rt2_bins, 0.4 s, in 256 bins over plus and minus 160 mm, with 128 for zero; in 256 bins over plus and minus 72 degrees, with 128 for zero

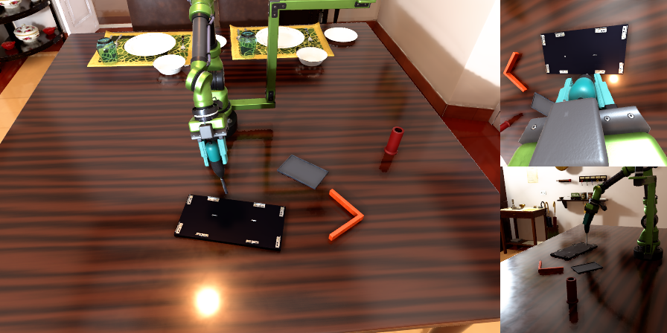R 390 7 189, 35 12 -93, -10 -98 -17, 40. Camera 1111 41 865, -71 6 -70, 9 100 0

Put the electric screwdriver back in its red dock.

0 127 202 129 113 129 106 175
